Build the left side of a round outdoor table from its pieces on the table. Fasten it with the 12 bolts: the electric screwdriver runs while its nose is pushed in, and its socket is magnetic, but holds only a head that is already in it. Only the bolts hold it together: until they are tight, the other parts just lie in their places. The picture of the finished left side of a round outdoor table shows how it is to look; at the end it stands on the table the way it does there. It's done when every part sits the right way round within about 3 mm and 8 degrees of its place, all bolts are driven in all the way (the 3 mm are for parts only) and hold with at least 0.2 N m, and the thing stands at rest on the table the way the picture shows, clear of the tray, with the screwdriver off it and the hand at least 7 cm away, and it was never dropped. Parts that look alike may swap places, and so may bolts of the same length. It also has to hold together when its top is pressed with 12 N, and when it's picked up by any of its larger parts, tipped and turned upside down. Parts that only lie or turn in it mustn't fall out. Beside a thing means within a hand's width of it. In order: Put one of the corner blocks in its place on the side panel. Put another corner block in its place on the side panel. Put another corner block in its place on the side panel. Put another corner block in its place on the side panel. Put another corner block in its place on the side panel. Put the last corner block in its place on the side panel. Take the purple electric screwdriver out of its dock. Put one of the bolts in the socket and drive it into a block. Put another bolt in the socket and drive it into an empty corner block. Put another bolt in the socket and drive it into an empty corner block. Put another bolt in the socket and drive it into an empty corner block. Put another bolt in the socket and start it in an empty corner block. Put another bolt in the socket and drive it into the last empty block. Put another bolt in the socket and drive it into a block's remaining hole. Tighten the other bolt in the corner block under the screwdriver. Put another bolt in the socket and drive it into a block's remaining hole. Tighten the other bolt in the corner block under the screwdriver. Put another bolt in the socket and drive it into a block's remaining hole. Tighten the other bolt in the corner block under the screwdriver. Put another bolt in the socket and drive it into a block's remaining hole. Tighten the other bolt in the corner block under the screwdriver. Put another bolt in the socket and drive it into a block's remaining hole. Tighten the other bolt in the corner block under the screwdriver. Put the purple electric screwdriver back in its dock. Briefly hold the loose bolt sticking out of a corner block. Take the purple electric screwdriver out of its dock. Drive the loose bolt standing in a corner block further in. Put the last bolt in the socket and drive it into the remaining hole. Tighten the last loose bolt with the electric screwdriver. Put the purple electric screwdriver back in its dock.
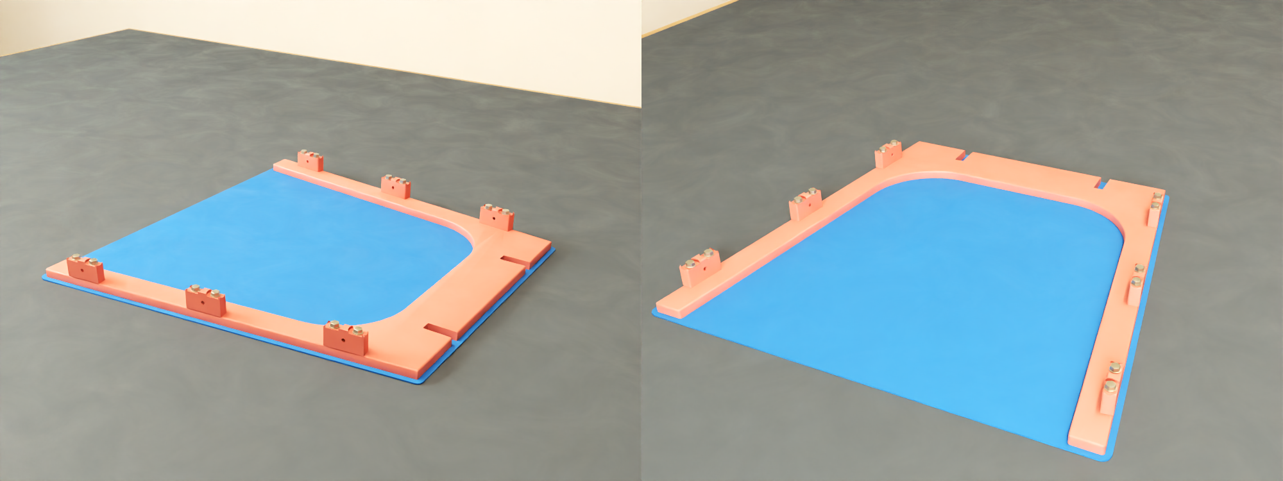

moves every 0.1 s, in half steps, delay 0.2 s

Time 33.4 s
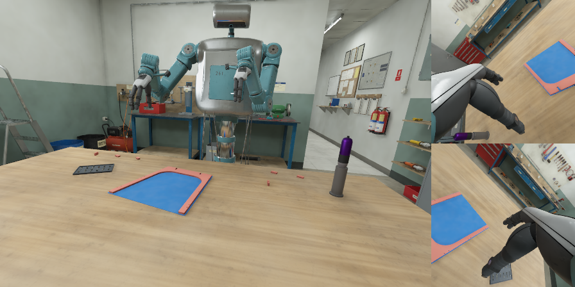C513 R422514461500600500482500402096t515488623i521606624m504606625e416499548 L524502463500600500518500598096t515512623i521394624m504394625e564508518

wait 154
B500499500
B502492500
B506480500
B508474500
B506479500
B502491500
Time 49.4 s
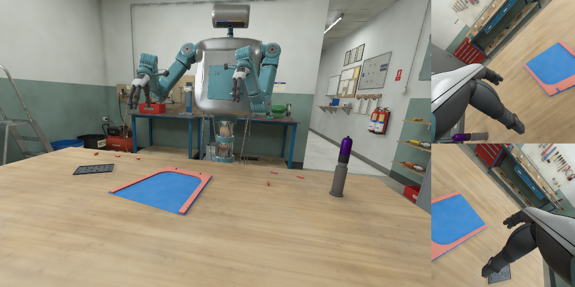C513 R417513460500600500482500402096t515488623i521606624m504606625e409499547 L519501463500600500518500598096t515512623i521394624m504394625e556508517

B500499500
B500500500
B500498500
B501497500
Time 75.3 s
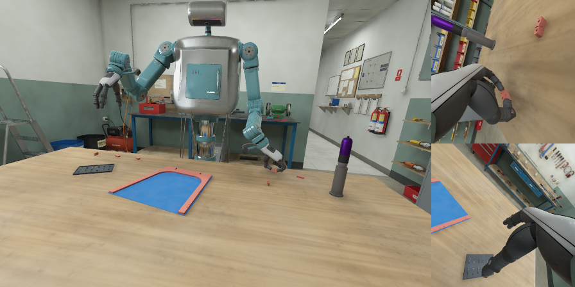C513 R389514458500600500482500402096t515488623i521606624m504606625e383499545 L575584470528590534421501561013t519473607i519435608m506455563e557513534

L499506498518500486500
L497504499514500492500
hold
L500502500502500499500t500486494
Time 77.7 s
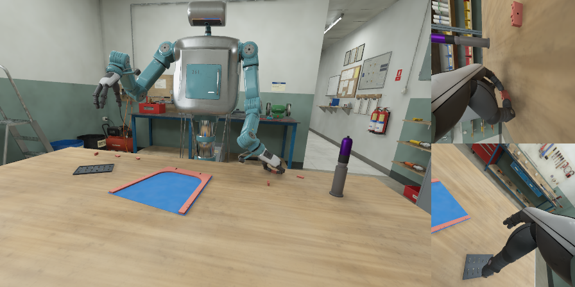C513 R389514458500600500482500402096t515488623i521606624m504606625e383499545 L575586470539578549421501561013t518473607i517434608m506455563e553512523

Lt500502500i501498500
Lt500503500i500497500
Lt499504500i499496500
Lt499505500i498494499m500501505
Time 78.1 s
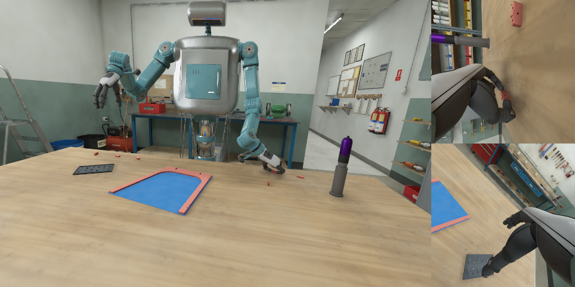C513 R389514458500600500482500402096t515488623i521606624m504606625e383499545 L575586470539578549421501561016t518475607i519433608m506455563e553512523

Lm500501506
Lt500502499m500500506
Lm500500506
Lm500500505
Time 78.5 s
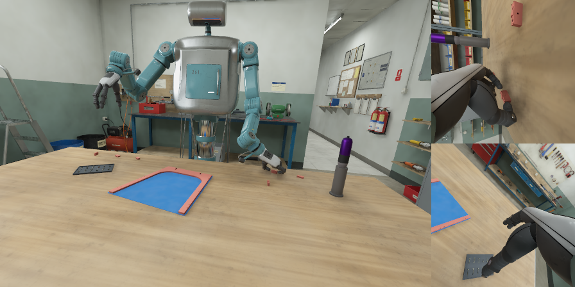C513 R389514458500600500482500402096t515488623i521606624m504606625e383499545 L575586470539578549421501561023t517480607i517427608m506456568e553512523

Lm500501504
Lm500500502
hold
Lm500500501
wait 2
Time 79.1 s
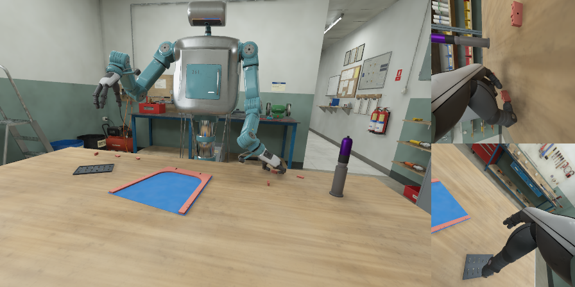C513 R389514458500600500482500402096t515488623i521606624m504606625e383499545 L575586470539578549421501561023t517480606i517427607m506457574e553512523

hold
L500496500496500502500
L500494500493500505500
L501494502487500510500
L502496504480500515500
L502496505476500519500
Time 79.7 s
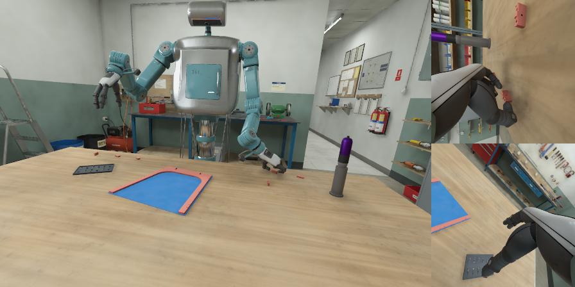C513 R389514458500600500482500402096t515488623i521606624m504606625e383499545 L575585470536582545421501561023t517480606i517427607m506457574e555512527

L503496503472500521500
L503500503470500522500
L503502503470500522500
L503502503470500522500
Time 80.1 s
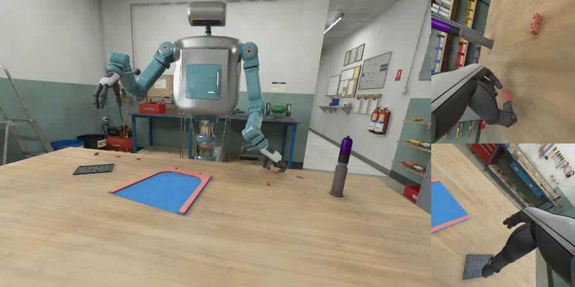C513 R389514458500600500482500402096t515488623i521606624m504606625e383499545 L575585470522594527421501561023t517480606i517427607m506457574e561513539

L502502504470500520500
L502502504473500518500
L503502503479500516500
L503502501485500511500
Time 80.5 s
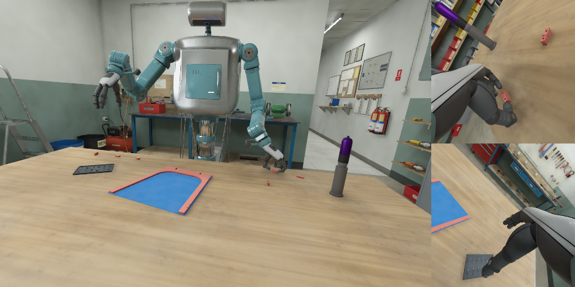C513 R389514458500600500482500402096t515488623i521606624m504606625e383499545 L575586470508599507421502561023t517480606i517427607m506457574e565512549

L502502499492500506500
hold
hold
hold
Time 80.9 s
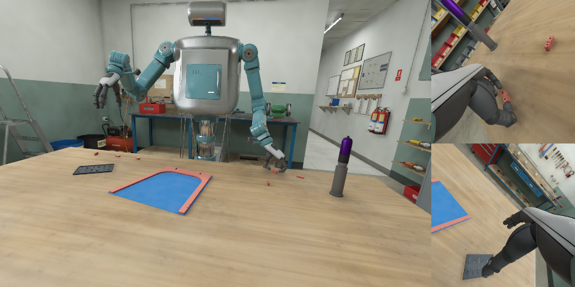C513 R389514458500600500482500402096t515488623i521606624m504606625e383499545 L575586470502600500420502561023t517480606i517427607m506457574e567511552

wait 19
L500502500498500501500
L501504502
L501506502
L501508502
L501508502
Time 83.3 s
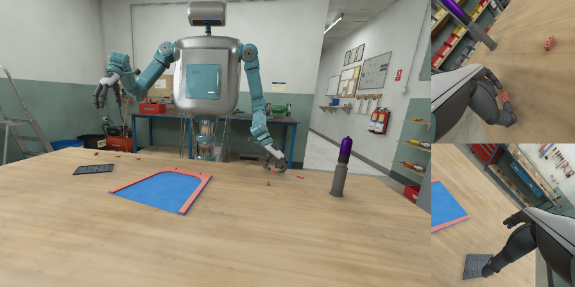C513 R389514458500600500482500402096t515488623i521606624m504606625e383499545 L575587470502600499421502561023t517480606i517427607m506457574e566511552

hold
hold
Lt500499500i500501500
Lt500493500i500507500
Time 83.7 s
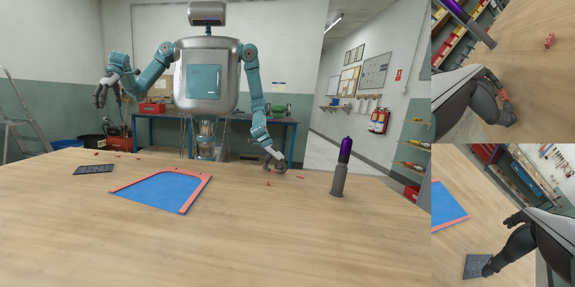C513 R389514458500600500482500402096t515488623i521606624m504606625e383499545 L575588470502600499420502561023t517480606i517427607m506457574e566511552

Lt501488500i501511500
Lt500498500i500502500m500500499
Lt500498499i500502499m500500497
Lt500497498i501503497
Lm500500497
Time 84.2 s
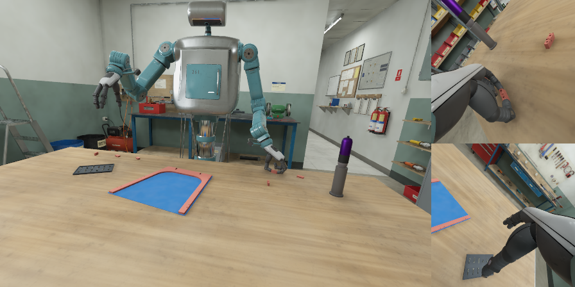C513 R389514458500600500482500402096t515488623i521606624m504606625e383499545 L575588470502600499420502561015t517474606i517432608m506457573e566511552

Lt501495499i501505499m500500497
Lm500500497
Lm500500497
Lt500494498i500505498m500500497
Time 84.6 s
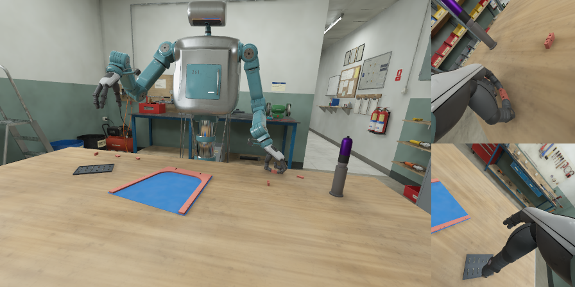C513 R389514458500600500482500402096t515488623i521606624m504606625e383499545 L575588470502600499420502561013t517473606i518433607m506457569e566511552

Lm500500497
Li501506498m500500497
Lm500500497
Lm500499498
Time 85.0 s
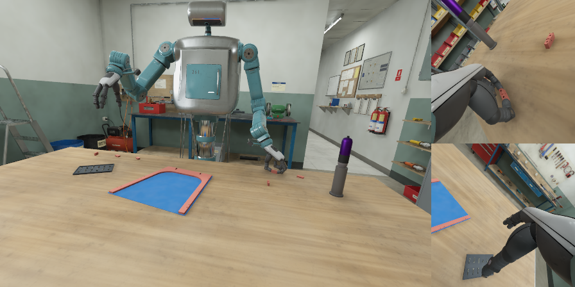C513 R389514458500600500482500402096t515488623i521606624m504606625e383499545 L575588470502600499420502561013t517473606i517433607m506456566e566511552

Lm500499498
hold
Lm500499499
hold
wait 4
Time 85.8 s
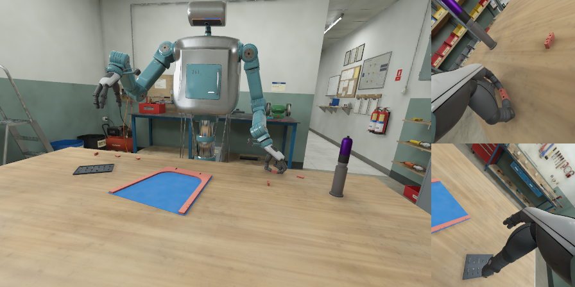C513 R389514458500600500482500402096t515488623i521606624m504606625e383499545 L575588470502600499420502561014t517473606i518433608m506455563e566511552

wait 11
L500498500
L500494500
L497486499500502500500
L492478497500504500500
L482472493500508500500e512496503
L467468489500514500500
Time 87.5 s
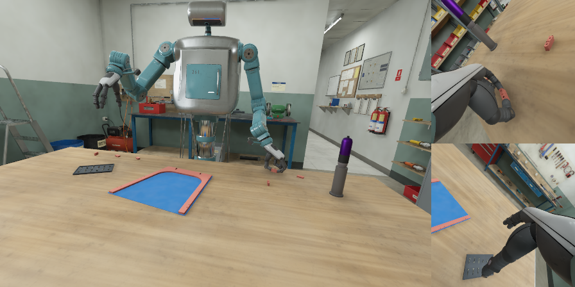C513 R389514458500600500482500402096t515488623i521606624m504606625e383499545 L574585470502600499421502562014t517473606i518433608m506455563e567511553

L452470480500520500500
L438474473500528500500
L424480468500534500500
L417488467501536502500
